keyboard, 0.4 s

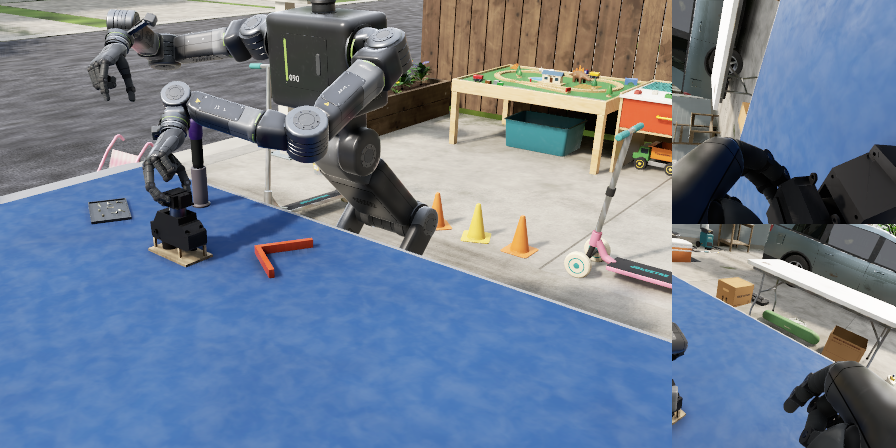R -523 369 1728, 25 91 -34, -44 -21 -88, 47, tips 15 4 124, 15 89 125, 6 43 74, -10 40 66, -21 39 59. L -345 523 1454, 43 82 -37, 65 0 76, 44, tips 15 -16 124, 24 -75 126, 7 -75 125, -11 -43 56, -22 -42 51. Base. Camera 1423, 0 38 93, 100 0 0

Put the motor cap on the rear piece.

R> x1 L> a1 f11 x15
